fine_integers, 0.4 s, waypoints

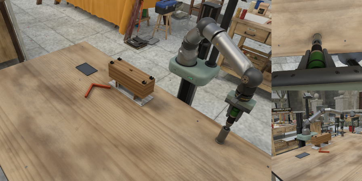R 450 510 949, 0 3 -100, 1 -100 -3, 33. Base. Camera 1250 605 1620, -57 -51 -65, -70 71 6
44979,50953,94870,-31146,-150,-74,3289,0,0,0

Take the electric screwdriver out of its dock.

45018,51211,101442,-31400,-150,-52,2290,1,0,0
